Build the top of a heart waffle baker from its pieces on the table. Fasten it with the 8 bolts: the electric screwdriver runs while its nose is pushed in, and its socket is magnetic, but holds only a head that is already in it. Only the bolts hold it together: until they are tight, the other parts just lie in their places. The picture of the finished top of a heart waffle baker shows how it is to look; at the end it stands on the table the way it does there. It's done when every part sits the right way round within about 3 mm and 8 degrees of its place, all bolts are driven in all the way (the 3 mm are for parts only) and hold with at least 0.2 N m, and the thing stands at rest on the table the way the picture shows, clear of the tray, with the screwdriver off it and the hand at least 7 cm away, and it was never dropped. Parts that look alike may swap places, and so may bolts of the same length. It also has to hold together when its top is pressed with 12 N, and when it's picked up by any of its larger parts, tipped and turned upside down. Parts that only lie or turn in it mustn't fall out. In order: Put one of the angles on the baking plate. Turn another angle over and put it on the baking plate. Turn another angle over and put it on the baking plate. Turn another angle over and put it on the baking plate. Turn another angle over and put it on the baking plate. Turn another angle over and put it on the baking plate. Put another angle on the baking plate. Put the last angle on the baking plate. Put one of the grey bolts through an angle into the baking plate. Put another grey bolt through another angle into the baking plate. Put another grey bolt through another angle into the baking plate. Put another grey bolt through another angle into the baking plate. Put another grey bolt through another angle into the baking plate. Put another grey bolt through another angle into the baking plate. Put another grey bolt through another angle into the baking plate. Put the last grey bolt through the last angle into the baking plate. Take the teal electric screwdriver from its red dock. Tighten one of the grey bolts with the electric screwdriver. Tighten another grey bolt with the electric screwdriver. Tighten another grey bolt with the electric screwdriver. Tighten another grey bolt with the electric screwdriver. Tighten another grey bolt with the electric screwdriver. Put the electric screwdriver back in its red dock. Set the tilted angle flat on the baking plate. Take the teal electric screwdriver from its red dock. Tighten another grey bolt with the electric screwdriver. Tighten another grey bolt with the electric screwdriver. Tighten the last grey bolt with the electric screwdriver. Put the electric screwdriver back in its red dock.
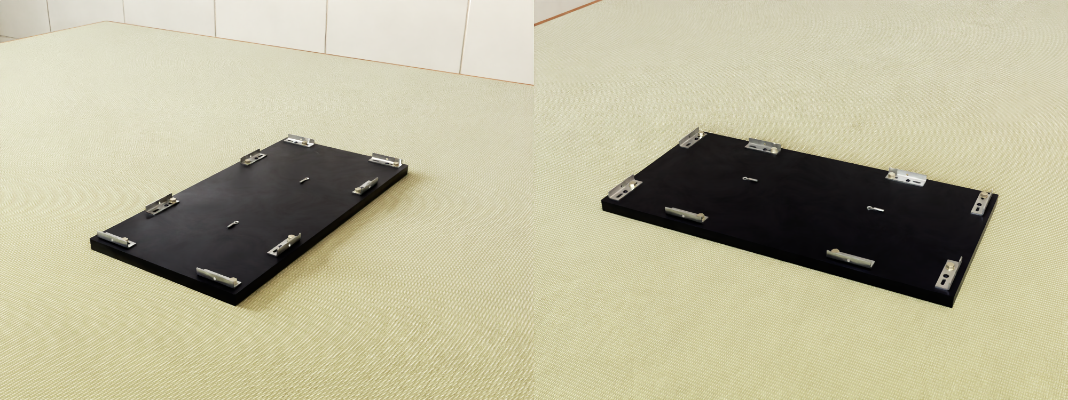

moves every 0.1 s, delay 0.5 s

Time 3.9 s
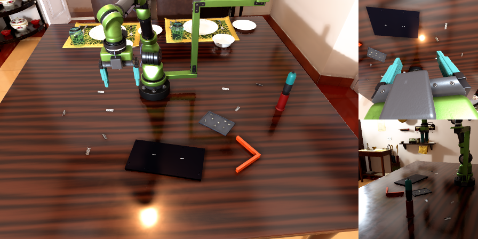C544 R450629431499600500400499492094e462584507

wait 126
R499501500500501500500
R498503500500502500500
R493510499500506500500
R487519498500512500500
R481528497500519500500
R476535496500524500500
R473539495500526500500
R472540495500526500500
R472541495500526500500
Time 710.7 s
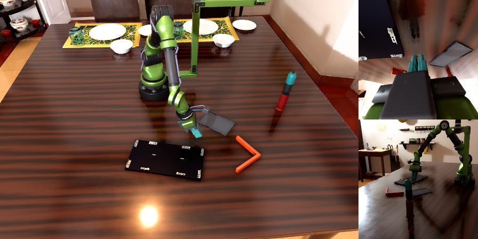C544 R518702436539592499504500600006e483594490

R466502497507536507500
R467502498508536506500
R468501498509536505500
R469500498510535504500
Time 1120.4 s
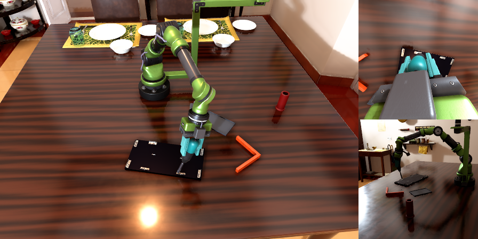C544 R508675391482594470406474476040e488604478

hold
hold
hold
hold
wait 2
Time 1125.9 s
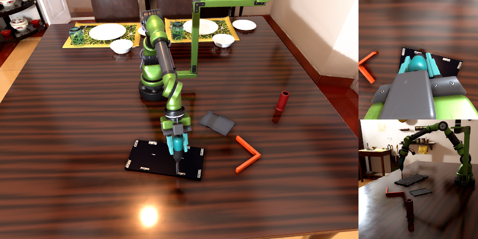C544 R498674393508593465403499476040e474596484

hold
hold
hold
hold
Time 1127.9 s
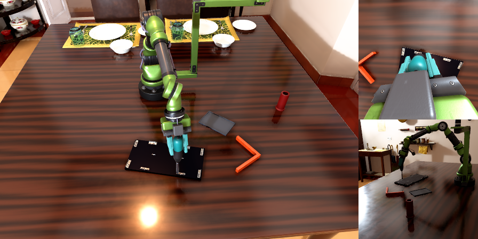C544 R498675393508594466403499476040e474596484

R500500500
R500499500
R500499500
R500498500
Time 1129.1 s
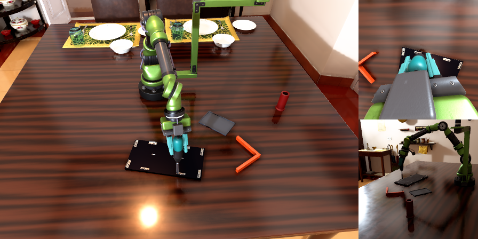C544 R498675393508594466403500476040e474596484

hold
hold
R500500500
R500503500
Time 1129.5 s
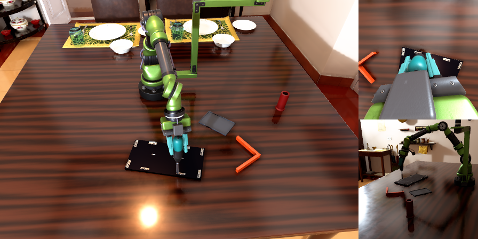C544 R498675393508594466403500476040e474596484

R500506501
R500508501
R500508500
hold
hold
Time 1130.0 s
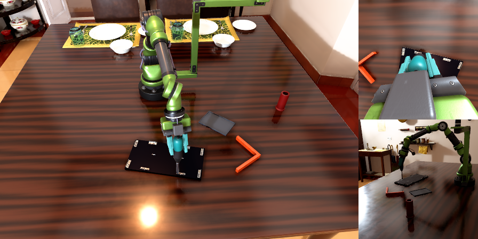C544 R498675393508594466403500476040e474596484

hold
hold
hold
R500507501
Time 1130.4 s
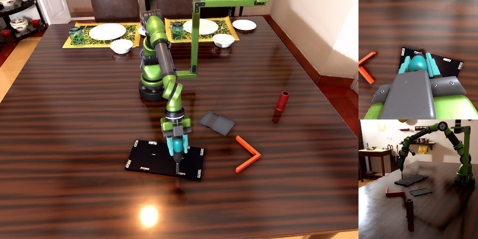C544 R498676393508594465403499476040e474596484

hold
R500506500
hold
hold
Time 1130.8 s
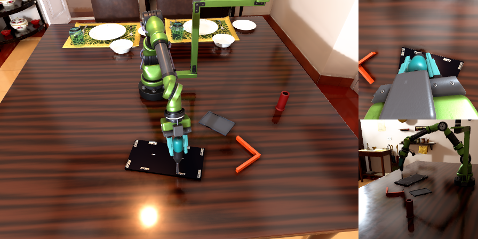C544 R498676393508594466403499476040e474596483

hold
hold
R500507501
hold
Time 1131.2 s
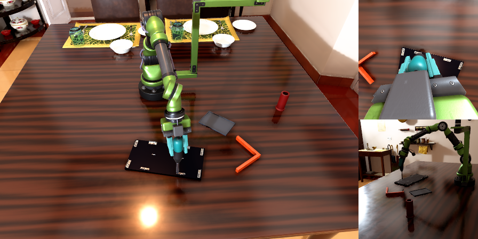C544 R498676393508594465403499476040e474596484

R500506500
hold
hold
hold
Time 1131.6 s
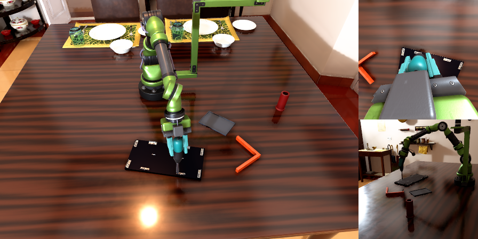C544 R498676393508594466403499476040e474596483

R500507501
hold
hold
R500507500
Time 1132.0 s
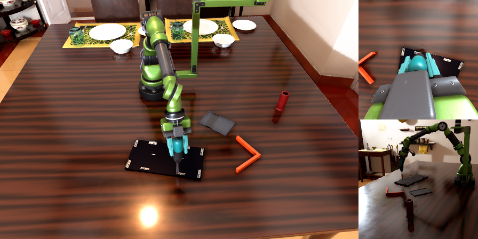C544 R498677393508594466403499476040e474597483

hold
hold
hold
hold
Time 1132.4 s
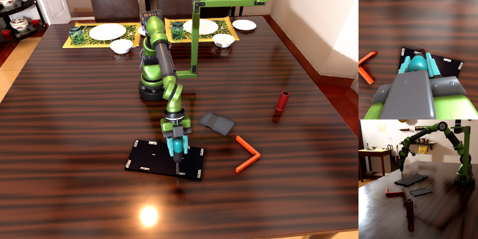C544 R498677393508594465403499476040e474596483

hold
hold
hold
hold
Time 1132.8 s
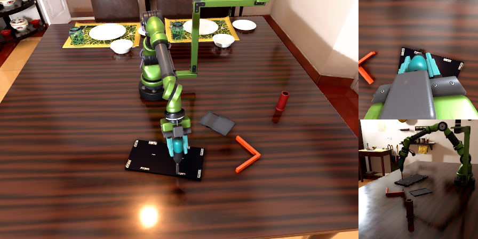C544 R498677393508594466403499476040e474597483

hold
hold
hold
hold
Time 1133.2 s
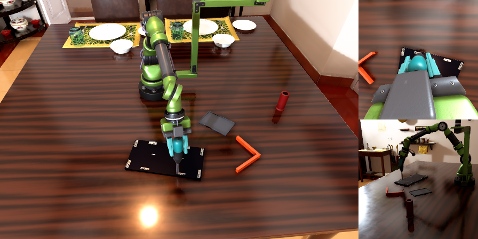C544 R498677393508594466403499476040e474597483

hold
hold
hold
hold
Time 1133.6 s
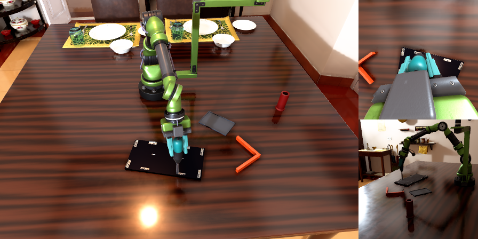C544 R498677393508594466403499476040e474597483

hold
hold
hold
hold
hold
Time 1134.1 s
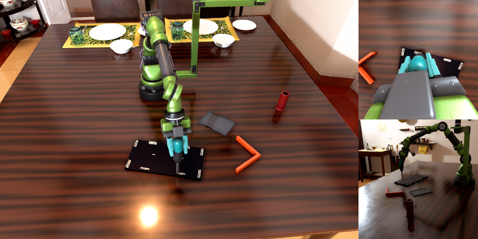C544 R498677393508594466403499476040e474597483

R500506501
R502503501500500502500
R504500501499501504500
R508501502498501507500
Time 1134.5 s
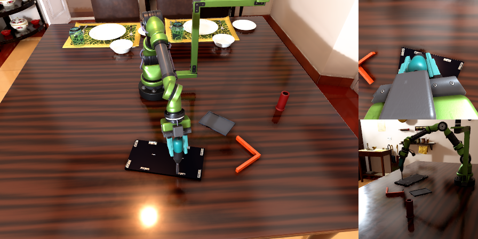C544 R498677393508594466403499476040e474597483

R512502503498500511500
R515503503497500513500
R515504504497500514500
R515505504497499514500
